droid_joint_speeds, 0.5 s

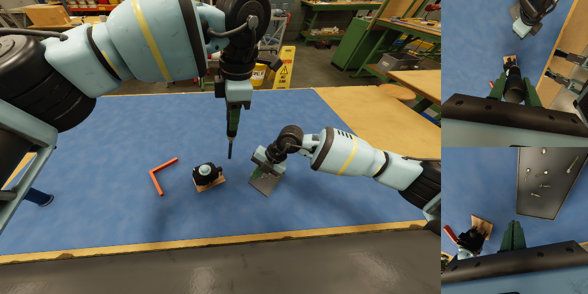R joints 83 47 -78 105 -96 69 83, 454 -160 823, -6 38 -92, -52 -80 -30, 2. L joints 125 1 -83 77 -80 100 -12, 476 -59 1089, 0 0 -100, -100 0 0, 35. Torso joints 435. Base. Head -4 50. Camera 175 -6 1341, 64 -5 -77, -7 -100 0

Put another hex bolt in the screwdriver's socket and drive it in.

[-0.18, 0.04, 0.21, -0.16, 0.51, -0.23, -1.63, 1.00, -0.02, -0.01, -0.02, 0.01, -0.02, -0.02, 0.01, 1.00, 0.000, 0.000, 0.000, 0.000, 0.00, 0.00]
